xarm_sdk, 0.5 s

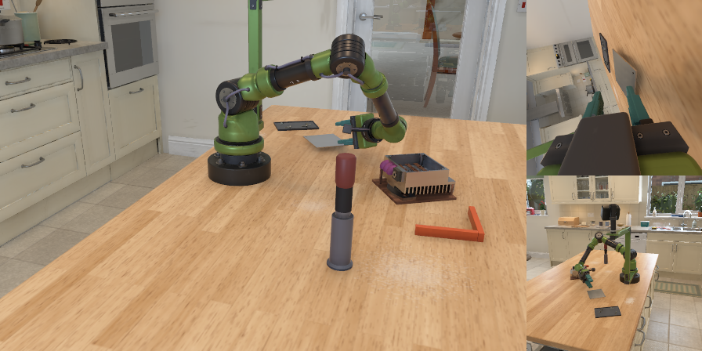R 225 282 60, -73 62 -29, 22 -19 -96, 44. Camera 464 -1164 485, -30 88 -36, 95 32 0
arm.set_servo_cartesian([224.5, 282.3, 60.4, -106.6, 0.1, 49.5])
arm.set_gripper_position(395)

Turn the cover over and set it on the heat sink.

arm.set_servo_cartesian([224.8, 281.3, 55.4, -106.7, 0.0, 49.3])
